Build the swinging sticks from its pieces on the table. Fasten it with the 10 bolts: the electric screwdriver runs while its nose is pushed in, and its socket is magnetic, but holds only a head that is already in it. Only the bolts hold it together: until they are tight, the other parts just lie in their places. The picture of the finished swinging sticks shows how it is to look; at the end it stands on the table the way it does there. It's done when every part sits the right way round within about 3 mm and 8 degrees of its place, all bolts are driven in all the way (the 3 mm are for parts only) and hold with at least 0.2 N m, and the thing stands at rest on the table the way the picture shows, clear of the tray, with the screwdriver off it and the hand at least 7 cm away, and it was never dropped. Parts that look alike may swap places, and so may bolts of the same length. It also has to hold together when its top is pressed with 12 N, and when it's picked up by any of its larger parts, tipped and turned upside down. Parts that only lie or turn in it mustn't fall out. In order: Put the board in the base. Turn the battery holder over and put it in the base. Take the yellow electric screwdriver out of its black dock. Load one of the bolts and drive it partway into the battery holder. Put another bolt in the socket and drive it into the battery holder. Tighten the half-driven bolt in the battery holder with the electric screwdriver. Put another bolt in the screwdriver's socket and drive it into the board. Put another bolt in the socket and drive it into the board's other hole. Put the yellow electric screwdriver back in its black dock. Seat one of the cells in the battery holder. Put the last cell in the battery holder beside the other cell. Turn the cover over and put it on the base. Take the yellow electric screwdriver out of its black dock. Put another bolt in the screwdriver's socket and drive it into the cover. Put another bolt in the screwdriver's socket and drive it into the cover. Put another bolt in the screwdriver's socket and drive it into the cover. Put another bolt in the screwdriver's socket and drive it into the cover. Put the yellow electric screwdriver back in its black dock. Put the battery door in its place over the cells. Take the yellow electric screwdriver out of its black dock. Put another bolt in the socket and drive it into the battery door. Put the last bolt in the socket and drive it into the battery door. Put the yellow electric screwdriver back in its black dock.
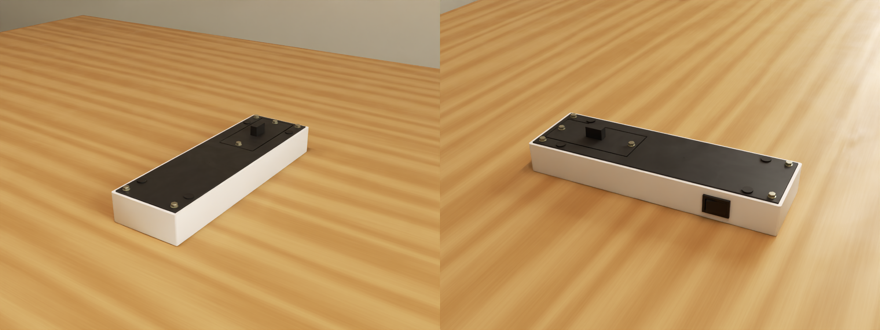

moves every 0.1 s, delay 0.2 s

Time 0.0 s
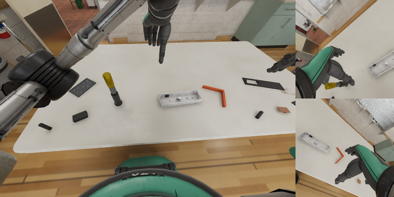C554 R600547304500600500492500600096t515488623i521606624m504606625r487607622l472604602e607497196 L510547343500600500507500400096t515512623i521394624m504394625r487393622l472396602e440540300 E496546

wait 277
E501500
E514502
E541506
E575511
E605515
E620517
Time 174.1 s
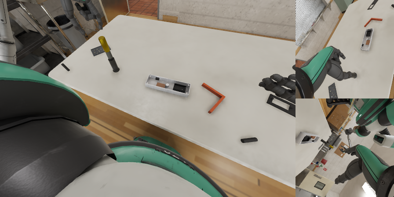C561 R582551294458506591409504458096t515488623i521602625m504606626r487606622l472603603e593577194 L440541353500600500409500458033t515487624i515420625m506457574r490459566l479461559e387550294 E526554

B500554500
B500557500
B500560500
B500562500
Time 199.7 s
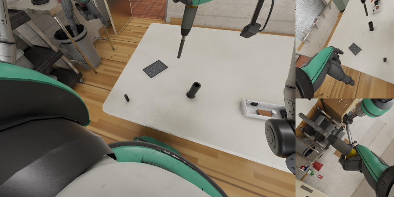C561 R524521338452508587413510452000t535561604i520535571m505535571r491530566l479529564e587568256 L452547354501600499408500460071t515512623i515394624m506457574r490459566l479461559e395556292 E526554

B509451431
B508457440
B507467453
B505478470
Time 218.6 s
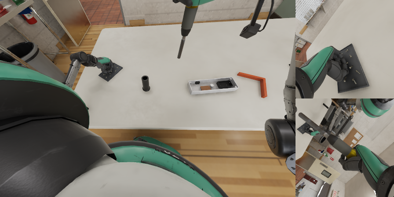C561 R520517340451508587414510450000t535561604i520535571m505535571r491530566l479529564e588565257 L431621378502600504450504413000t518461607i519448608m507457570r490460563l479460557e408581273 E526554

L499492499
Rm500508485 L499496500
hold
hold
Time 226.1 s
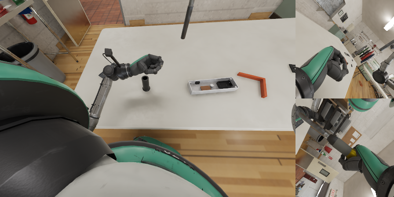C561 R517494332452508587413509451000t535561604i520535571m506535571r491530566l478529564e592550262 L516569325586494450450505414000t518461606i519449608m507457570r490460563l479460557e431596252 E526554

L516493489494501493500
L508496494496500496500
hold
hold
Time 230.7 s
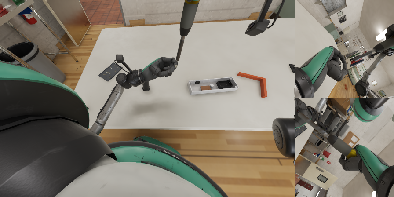C561 R516514332444507582418509443000t535561604i520535571m505535571r491530566l479529564e590562256 L526563318583474451449500414000t518461606i519449608m507457570r490460563l479460557e432596249 E526554

R500503499r499511488 L500499500
hold
hold
R500499500
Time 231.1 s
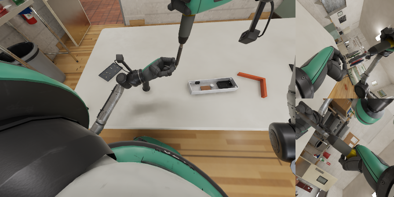C561 R516517332443508582419509442000t535561604i520535571m505535571r491530566l479529564e590565254 L526563318583474451449500414000t518461606i519449608m507457570r490460563l479460557e432596249 E526554

hold
Rm500508485
hold
hold
hold
hold
Ri501509487
Rl499510483
hold
hold
hold
hold
hold
Rm499508485
hold
hold
Ri500509486r498510487
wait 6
Rl499510482
hold
Rr499511487
hold
hold
Rl500510482
hold
R499500500i501509486
Re503499499
R499501499 Lt500499500
hold
R500501499
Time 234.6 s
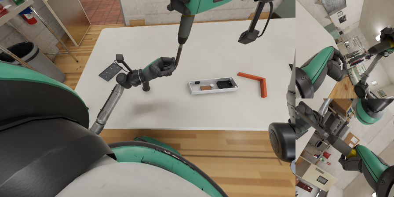C561 R516518332443508582419509442000t535561604i520535571m506535571r491530566l479529564e590565254 L526563318583474451449500414000t518461606i519449608m507457570r490460563l479460557e432596249 E526554

Rm498508485
R500501500 Lt500499499
hold
Rr498511488
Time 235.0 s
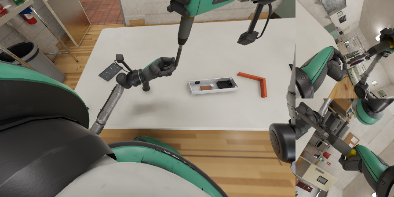C561 R516518332443508582419509442000t535561604i520535571m505535571r491530566l479529564e590566254 L526563318583474451449500414000t517461606i519449608m507457570r490460563l479460557e432596249 E526554

R500500500 L500499499
R500500499m499508485
R500500499
R500500499
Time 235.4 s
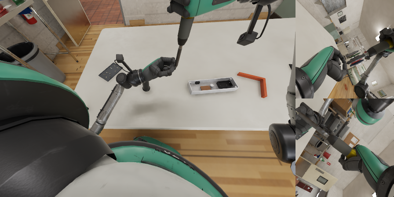C561 R516519332443508582419509442000t535561604i520535571m505535571r491530566l479529564e590566254 L526563318583474451449500414000t517461606i519449608m507457570r490460563l479460557e432596249 E526554

hold
Ri500509486
hold
Rm500508484
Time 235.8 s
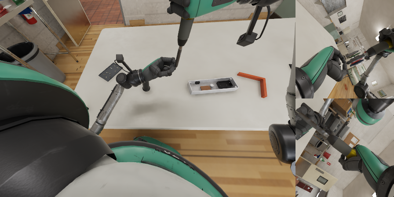C561 R516519332443508582419509442000t535561604i520535571m505535571r491530566l479529564e590566254 L526563318583474451449500414000t517461606i519449608m507457570r490460563l479460557e432596249 E526554

hold
Rr499511487
Lt500499500
hold
Rm499508485l499510483 Lm500500501
hold
hold
Lr500500501l500501501
Lm500500501
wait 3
R500496500
R500493500i501509486
R500489500
R500488499
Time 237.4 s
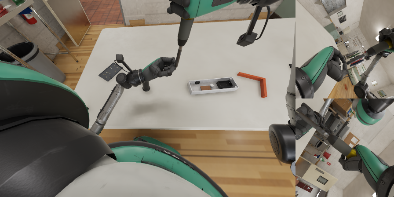C561 R516519332443508582419509442000t535561604i519535571m506534570r491530566l478529564e590566254 L526563318583474451449500414000t517461607i519448608m507457571r490460564l479461558e432596249 E526554

R500489499
R500493500 L500500500
R500496500
hold
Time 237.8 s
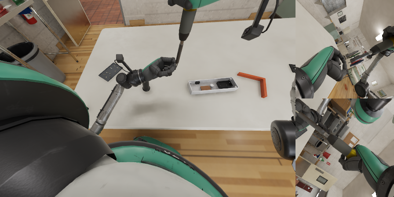C561 R516515332443508582419509442000t535561604i520535571m506534570r491530566l478529564e590563256 L526563318583474451449500414000t517461607i519449608m507457571r490460564l479461558e432596249 E526554

Rl499510482
hold
hold
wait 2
Rr498511488
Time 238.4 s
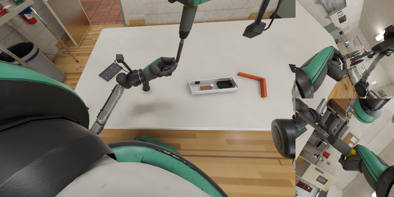C561 R516514332443508582419509442000t535561604i520535571m506534570r491530566l478529564e590563256 L526563318583474451449500414000t517461607i519449608m507457571r490460564l479461558e432596249 E526554

hold
Rl500510482
hold
hold
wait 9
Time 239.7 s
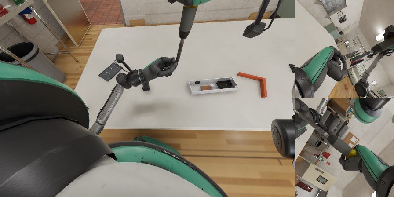C561 R516514332443508582419509442000t535561604i520535571m506534570r491530566l479529564e590563256 L526563318583474451449500414000t517461607i519449608m507457571r490460564l479461558e432596249 E526554

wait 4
Rm499508486
hold
hold
Rl499510483
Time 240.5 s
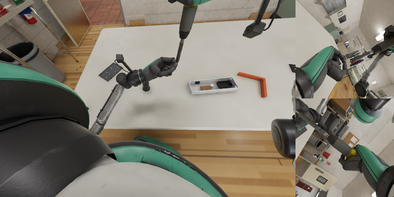C561 R516514332443508582419509442000t535561604i520535571m506534571r491530566l479529564e590563256 L526563318583474451449500414000t517461607i519449608m507457571r490460564l479461558e432596249 E526554

hold
hold
hold
hold
Ri500509485r499511487
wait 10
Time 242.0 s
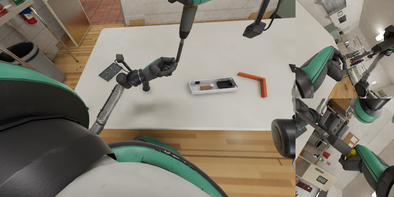C561 R516514332443508582419509442000t535561604i520535571m505534571r491530566l478529564e590563256 L526563318583474451449500414000t517461607i519449608m507457571r490460564l479461558e432596249 E526554

Ri501509486
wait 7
Rl500510482
hold
hold
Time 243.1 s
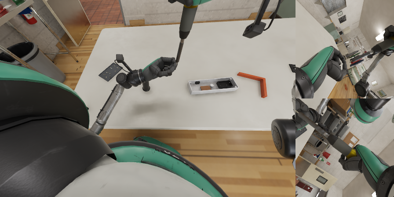C561 R516514332443508582419509442000t535561604i520535571m505534571r491530566l478529564e590563256 L526563318583474451449500414000t517461607i519449608m507457571r490460564l479461558e432596249 E526554

hold
hold
Rr498511487
hold
Ri500509486
hold
hold
Rl499510483
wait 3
L498500500t501495497i501505497
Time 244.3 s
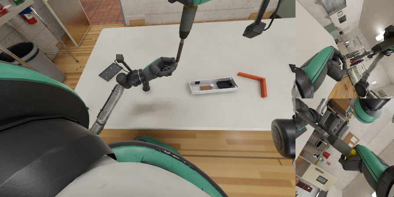C561 R516514332443508582419509442000t535561604i519535571m505534571r491530566l478529564e590563256 L526563318583474451449500414000t517461607i519449608m507457571r490460564l479461558e432596249 E526554

R502498500 L495500502t502488493i503510493m500499499r500500498l500499499
R508497501500502500500 L489500506t502490494i502508494r500500499
R517496503500503500500 L482500510501501500500t501496497i501501497m499500501r500500501l501500500
R527497506499505499500i501509486 L476502514503501501500t500503500i499493500m499500502l500500502
R537498509499507499500 L473504517505502503500t500506501i499491501r500500502l500501503
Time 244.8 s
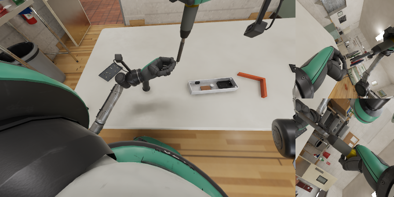C561 R517514332443507582418509443000t535561604i519535571m505534571r491530566l478529564e591563256 L524563319583474451449500414000t518460606i519450607m507456571r490460563l479460557e432596250 E526554

R545500510499509500500e517498486 L472507519508504505500t500506501m500500502r500500502l500500502
R547505510500509500500 L473510519512505507500m500500502
R546511510500509500500r499511488 L474512519515506509500t500501500
R543518510500508499500 L474513518516506509500
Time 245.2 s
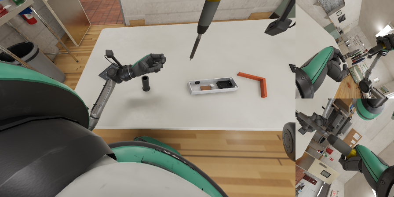C561 R529513335450508586414510449000t535561604i520535571m505534571r491530566l478529564e596562252 L515565325583479448447503415000t518463606i519443607m506456572r490460565l479461559e428595255 E526554

R541525510499508499500 L474513518516507509500
R539529510499508499500 L474513518516507509500
R539531509499508500500 L475513518516507510500
R539532509499507500500 L475514518516506510500
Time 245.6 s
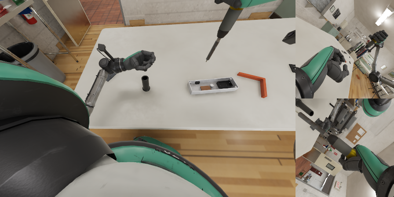C561 R549520339461507592409510461000t535561604i520535571m505534571r491530566l478529564e600565244 L503572333578502438438514423002t518465606i519441608m506456574r490460566l479461560e423592266 E526554

R539532509500507500500 L475514519516506510500
R539532509500508500500 L475514519516507509500
R538532509499508500500 L475515519516507509500
R538532509499508499500r498511488e502505488 L475516518516506510500
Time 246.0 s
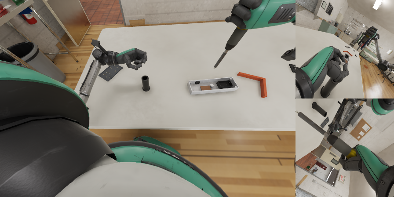C561 R566533343471507595405509470000t535561604i520535571m505534571r491530566l478529564e600570237 L493578340571527435429522433002t518465606i519441608m506456574r490460566l479461560e420588277 E526554

R538533509499507499500 L475516517516506510500
R539532509499507500500 L475516516516507510500
R538532508499507500500 L475517517516507510500
R535530508499507500500 L474517517516507510500
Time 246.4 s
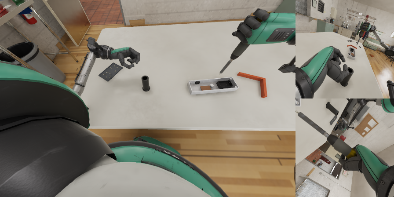C561 R582547347481507598402510480000t535561604i520535571m505534571r491530566l478529564e600573232 L482586348560550437421526445002t518465606i519441608m506456574r490460566l479461560e417582286 E526554

R530530506499507499500 L474517517516506509500
R522529505499505500500 L474517517517506509500
R514527502499503500500 L475518516517507510500
R507523501 L475517516516507510500
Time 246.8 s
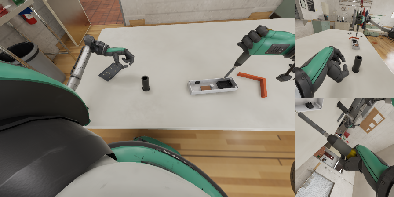C561 R597559350490507599401509489000t535561604i520535571m505534571r491530566l478529564e599575231 L472593356547570446413526459002t518465606i519441608m506456574r490460566l479461560e415577292 E526554

R502518500 L475517516516506510500
R500513500 L475518516516506510500
R499506500 L476518516516506509500
L476517516516507509500
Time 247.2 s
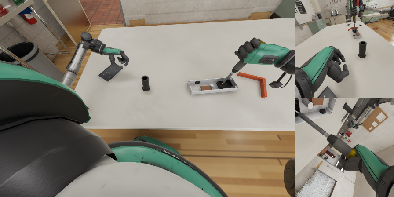C561 R601570351492507599401509492000t535561604i520535571m505534571r491530566l478529564e597577231 L461602363532586460406522472002t518465606i519441608m506456574r490460566l479461560e413572296 E526554

Rl500510482 L476517516517507510500
R500499499 L476517516517506510500
L476517515515506509500
L478515513514505508500
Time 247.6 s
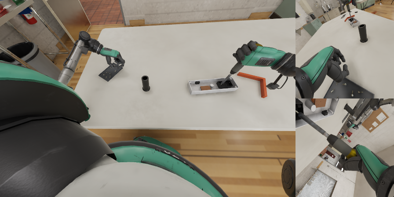C561 R601572351492507599401509492000t535561604i520535571m505534571r491530566l478529564e597577231 L452608370520595475403516484002t518465606i519441608m506456574r490460566l479461560e412569299 E526554

L483512511511504507500
L488508507508503505500
L493504504505502503500
hold
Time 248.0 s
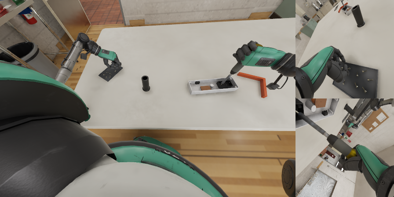C561 R601572351492507599401509492000t535561604i520535571m505534571r491530566l479529564e597577231 L443615376507600495400507494002t518465606i519441608m506456574r490460566l479461560e411568298 E526554

Rl499510483 L499500500
hold
hold
Rr499511488
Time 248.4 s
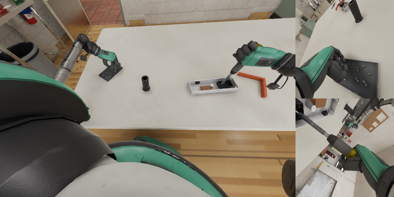C561 R601572351492507599401509492000t535561604i520535571m505534571r491530566l479529564e597577231 L440617378503600501400503497002t518465606i519441608m506456574r490460566l479461560e410568298 E526554

hold
hold
hold
hold
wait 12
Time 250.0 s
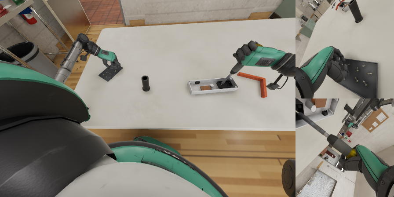C561 R601572351492507599401509492000t535561604i520535571m505534571r491530566l479529564e597577231 L440617378503600500400503497002t518465606i519441608m506456574r490460566l479461560e410568298 E526554

hold
hold
hold
hold
hold
hold
hold
hold
Rr498511488
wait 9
Rm500508486
hold
hold
hold
Rl500510483
hold
hold
hold
hold
hold
